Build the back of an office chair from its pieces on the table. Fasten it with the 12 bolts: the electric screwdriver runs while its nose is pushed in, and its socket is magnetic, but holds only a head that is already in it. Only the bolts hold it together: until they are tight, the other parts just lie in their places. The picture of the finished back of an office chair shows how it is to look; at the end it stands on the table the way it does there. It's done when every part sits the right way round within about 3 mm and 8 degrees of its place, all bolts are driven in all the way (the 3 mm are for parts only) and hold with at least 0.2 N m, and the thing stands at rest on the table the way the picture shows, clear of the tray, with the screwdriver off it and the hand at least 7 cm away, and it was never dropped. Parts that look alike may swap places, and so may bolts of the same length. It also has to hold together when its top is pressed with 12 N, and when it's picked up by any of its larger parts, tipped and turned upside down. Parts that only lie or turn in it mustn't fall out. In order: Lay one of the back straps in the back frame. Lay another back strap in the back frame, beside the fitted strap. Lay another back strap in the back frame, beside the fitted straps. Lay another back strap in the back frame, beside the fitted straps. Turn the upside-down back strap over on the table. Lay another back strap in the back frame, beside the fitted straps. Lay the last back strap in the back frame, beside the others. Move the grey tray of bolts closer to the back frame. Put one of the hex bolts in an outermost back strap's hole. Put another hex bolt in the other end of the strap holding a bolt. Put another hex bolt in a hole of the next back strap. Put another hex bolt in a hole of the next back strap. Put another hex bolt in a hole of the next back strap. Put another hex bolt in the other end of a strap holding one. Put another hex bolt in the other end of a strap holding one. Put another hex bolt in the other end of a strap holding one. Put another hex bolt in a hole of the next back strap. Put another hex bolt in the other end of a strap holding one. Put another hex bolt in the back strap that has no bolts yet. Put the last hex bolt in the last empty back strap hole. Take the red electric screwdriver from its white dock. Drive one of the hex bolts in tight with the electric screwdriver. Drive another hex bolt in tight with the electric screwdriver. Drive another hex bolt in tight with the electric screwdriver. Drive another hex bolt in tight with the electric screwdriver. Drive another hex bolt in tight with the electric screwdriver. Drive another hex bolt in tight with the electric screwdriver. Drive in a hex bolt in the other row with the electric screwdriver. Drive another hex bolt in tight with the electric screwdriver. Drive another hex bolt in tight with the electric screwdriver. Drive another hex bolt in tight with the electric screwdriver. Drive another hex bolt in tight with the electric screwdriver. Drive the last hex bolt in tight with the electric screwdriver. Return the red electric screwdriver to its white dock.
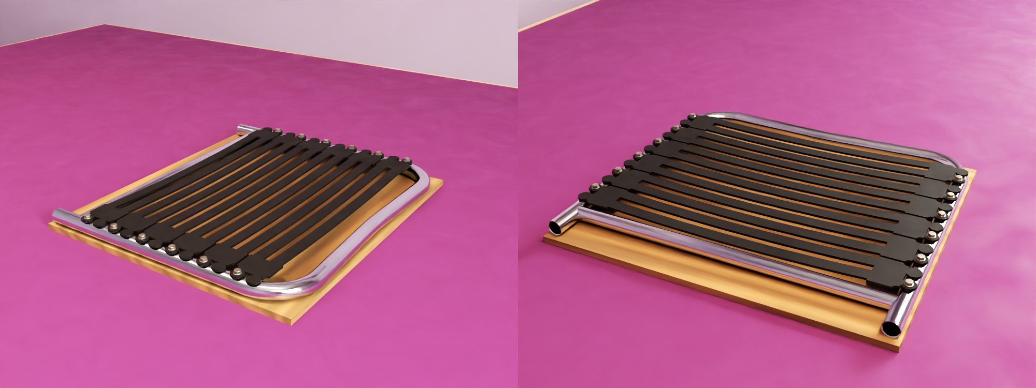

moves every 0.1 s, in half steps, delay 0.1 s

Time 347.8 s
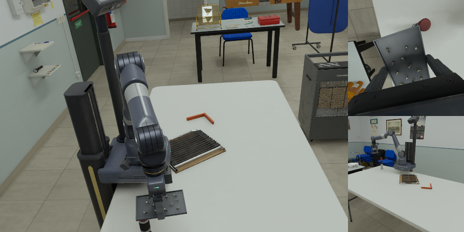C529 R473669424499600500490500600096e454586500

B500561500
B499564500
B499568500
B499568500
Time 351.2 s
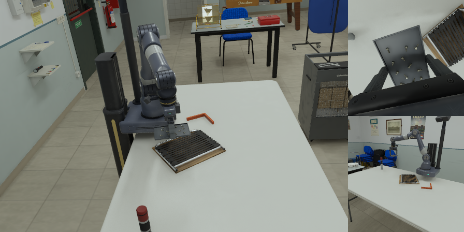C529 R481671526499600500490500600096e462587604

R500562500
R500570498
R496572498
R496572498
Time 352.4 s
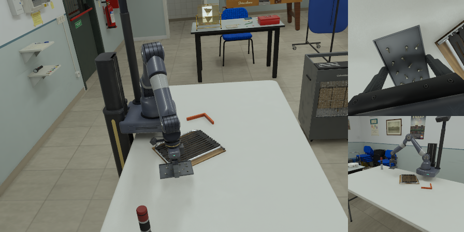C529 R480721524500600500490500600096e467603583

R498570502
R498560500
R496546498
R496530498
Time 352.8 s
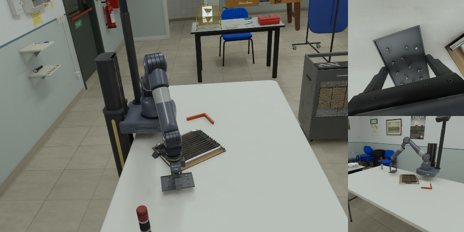C529 R480738524500600500490500600096e468613575

R498518502
R500504502
hold
hold
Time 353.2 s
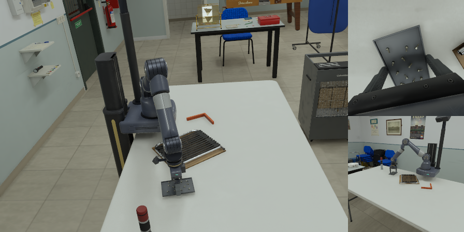C529 R480744523500600500490500600096e469617573

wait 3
R500494502
R500498502
R500502502
R500502502
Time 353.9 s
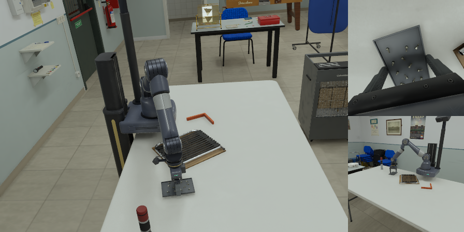C529 R480744523500600500490500600096e469617572

R500502500
R500500500
R500498502
R502496502
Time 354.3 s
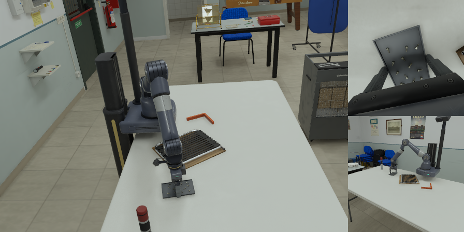C529 R480746523500600500490500600096e469619572

R500498502
R500498502
R498498502
R498498502
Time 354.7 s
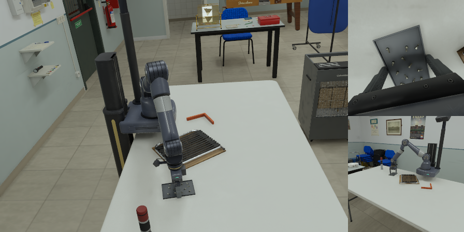C529 R480747523500600500490500600096e469620571

R500492502
hold
hold
hold
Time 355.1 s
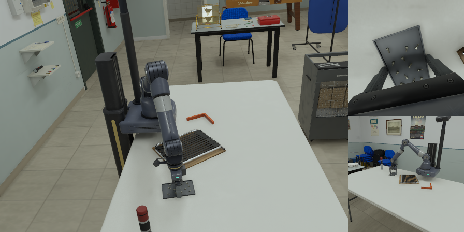C529 R480747523500600500490500600096e469620571

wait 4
R498498502500500500514
hold
hold
hold
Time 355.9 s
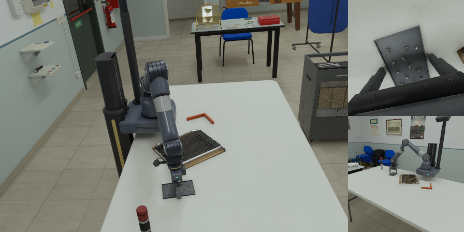C529 R480747523500600500490500600110e469619571

hold
R500496504
R500486504
R498468502
R496450502
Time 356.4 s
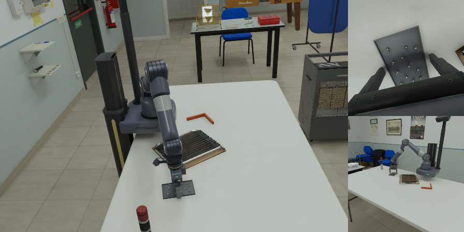C529 R480746523500600500490500600110e469619572

R492432502
R486422505
R486434501
R490456498
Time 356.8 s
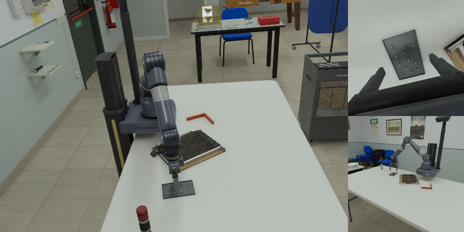C529 R478732523500600500490500600110e467609578

R494478498
R498490500
hold
hold
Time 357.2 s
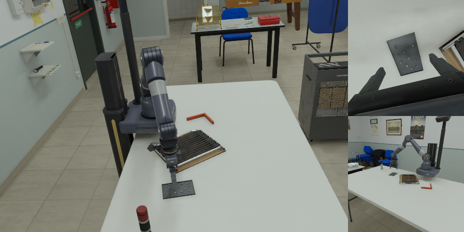C529 R477726523500600500490499600110e465606580

hold
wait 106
R498492500500500496460
R496482496500500490460
R494486494501500480460
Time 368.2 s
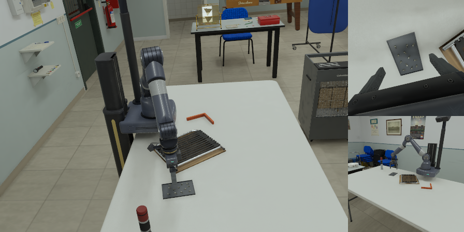C529 R477725523501600500490500600109e465606581

R492504490505500466460
R487522487506500456460
R485536485504500452460
R485544485504502450460
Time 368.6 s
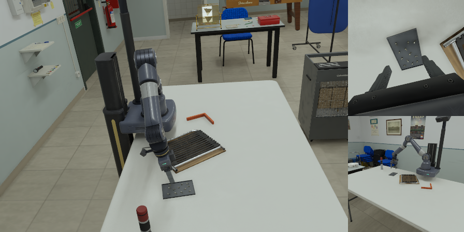C529 R475726521524597503490499600073e457608577

R481548485504502448460
R481546487504500452460
R486540489502500460466
R494530492501502470500
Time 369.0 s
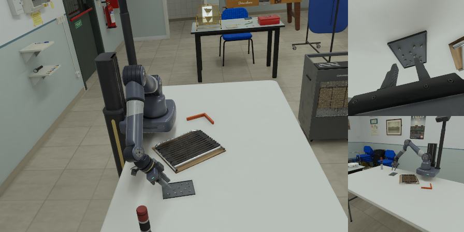C529 R471736517558581506490499600037e443623568

R498520498501502480500
R498512500502500490500
hold
hold
